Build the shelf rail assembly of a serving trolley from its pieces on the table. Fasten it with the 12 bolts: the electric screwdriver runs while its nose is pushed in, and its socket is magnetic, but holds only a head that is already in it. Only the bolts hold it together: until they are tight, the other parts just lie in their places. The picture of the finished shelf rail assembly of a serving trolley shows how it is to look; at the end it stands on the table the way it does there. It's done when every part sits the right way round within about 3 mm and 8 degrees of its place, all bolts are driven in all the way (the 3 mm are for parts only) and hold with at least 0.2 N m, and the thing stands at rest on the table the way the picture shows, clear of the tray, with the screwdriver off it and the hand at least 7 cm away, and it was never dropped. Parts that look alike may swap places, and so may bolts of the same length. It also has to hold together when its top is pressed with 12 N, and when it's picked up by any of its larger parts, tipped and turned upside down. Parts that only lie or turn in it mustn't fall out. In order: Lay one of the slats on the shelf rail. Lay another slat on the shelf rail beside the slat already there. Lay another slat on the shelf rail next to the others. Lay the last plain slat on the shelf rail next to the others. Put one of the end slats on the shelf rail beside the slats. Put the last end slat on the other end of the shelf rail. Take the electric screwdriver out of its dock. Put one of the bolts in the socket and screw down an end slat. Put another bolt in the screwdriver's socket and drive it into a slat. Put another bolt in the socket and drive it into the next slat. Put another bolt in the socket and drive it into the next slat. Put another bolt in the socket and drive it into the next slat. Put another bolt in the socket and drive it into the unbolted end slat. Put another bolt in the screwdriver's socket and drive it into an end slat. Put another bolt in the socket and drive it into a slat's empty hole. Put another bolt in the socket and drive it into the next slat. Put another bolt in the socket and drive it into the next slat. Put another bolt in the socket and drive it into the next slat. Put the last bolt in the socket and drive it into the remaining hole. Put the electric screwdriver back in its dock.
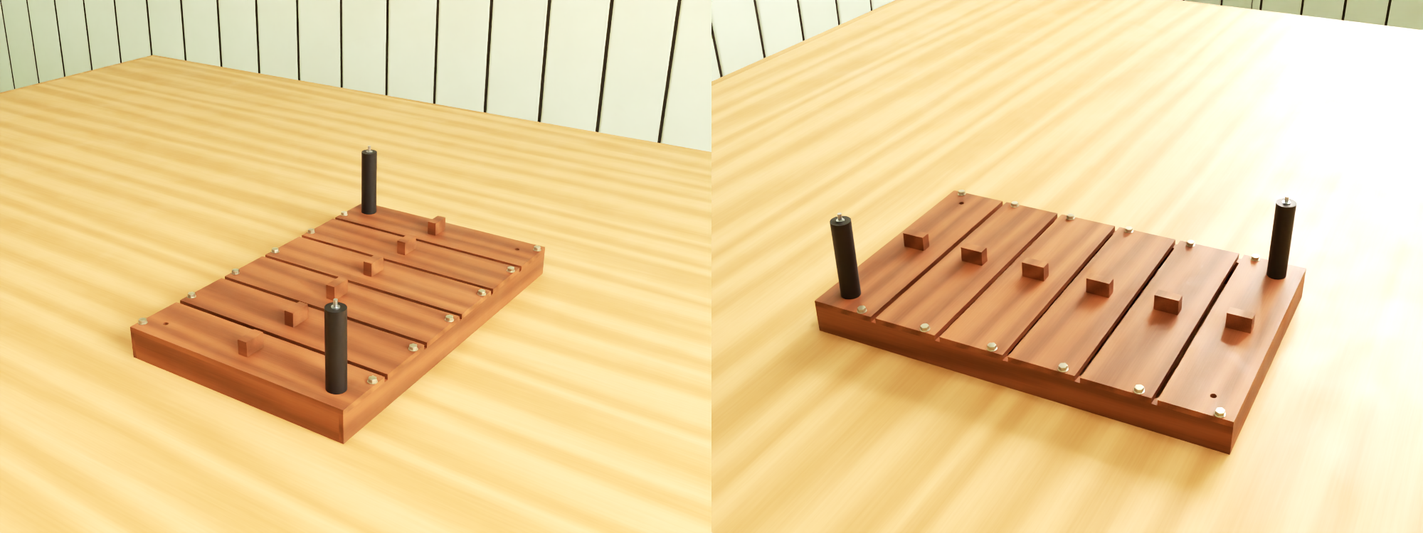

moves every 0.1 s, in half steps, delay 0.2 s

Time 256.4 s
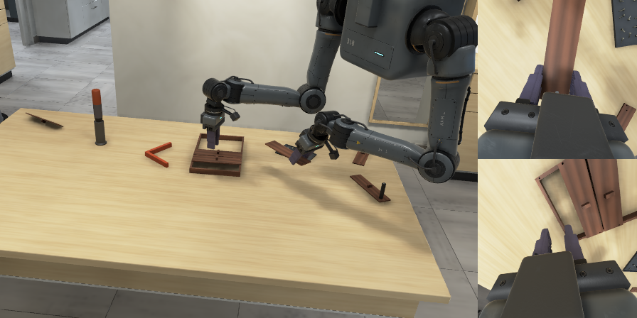C528 R488691627500600499534501594026e575645642 L564691608470587540579500561047e649645529

L489512489501486490500e482502502
L488512487501484488500e480502504
L486514486501484488500e478502505
L486514486500482486500e477502507
L488514485502480484500e475502511
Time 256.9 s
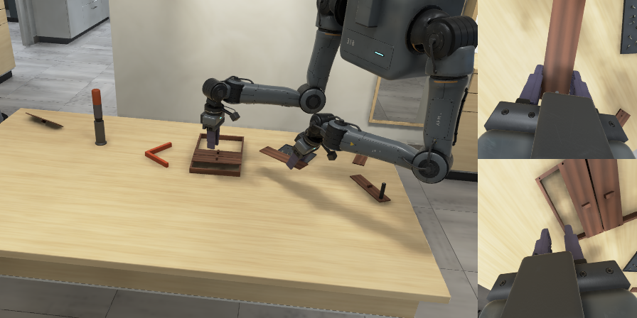C528 R487691627500600499534501594026e575645642 L561694605473589537571493570047e644645529

L488512483504480483500e475502511
L490512483504478481500e471502513
L490512481506478479500e467502512
L490510481508478479500e462500506
L491508479507476477500e458496499
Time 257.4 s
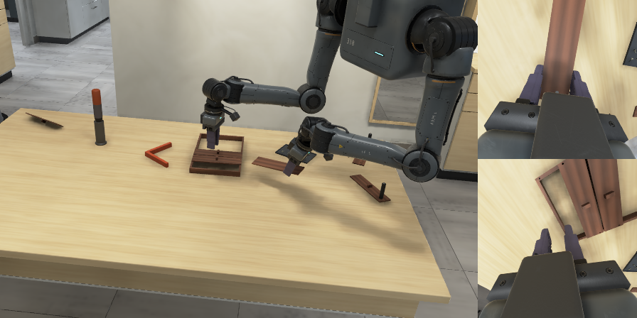C528 R487691627500600499534501594026e575645642 L558698601480592534554481582047e637646532

L491506479509474475500e452494487
L491506477513472472500e451490474
L491504473519468470500e448486454
L491500471522462467500e452478435
L492498467526460465500e461474426
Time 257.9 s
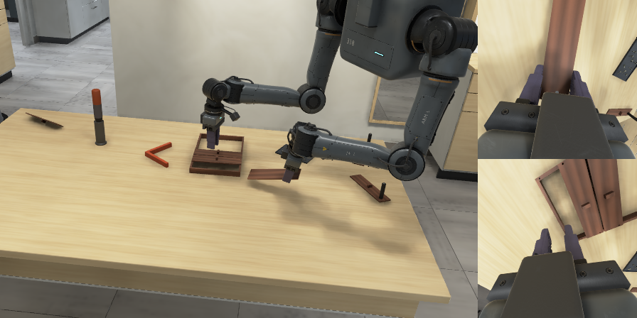C528 R487691627500600499534501594026e575645642 L556700595492592539527464589047e625645529

L490494467532458464500e478474428
L490490467536458468500e496478434
L490488465539458469500e513480440
L489490457539456469500e524484449
L488488449539456469500e531486454
